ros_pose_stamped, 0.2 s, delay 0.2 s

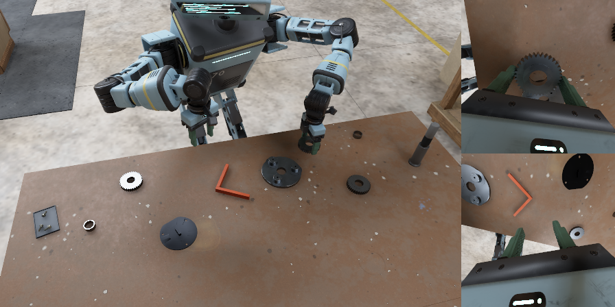R 504 -283 284, 0 -1 -100, 26 -97 0, 57. L 543 151 86, 1 0 -100, 97 -23 1, 87. Base. Camera 1276 -578 1078, -61 31 -73, 47 88 -1
right_pose: {position: {x: 0.5038, y: -0.2829, z: 0.2842}, orientation: {x: 0.992, y: 0.129, z: -0.001, w: 0.002}}
right_gripper: {position: 0.0574}
left_pose: {position: {x: 0.5429, y: 0.1512, z: 0.0858}, orientation: {x: 0.785, y: 0.620, z: 0.004, w: 0.001}}
left_gripper: {position: 0.0873}
base: {forward: 0.0000, left: 0.0000, turn_left: 0.000}

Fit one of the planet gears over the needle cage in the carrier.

right_pose: {position: {x: 0.5032, y: -0.2827, z: 0.2846}, orientation: {x: 0.992, y: 0.129, z: 0.000, w: 0.002}}
left_pose: {position: {x: 0.5250, y: 0.0650, z: 0.0879}, orientation: {x: 0.785, y: 0.619, z: 0.004, w: 0.002}}
left_gripper: {position: 0.0756}
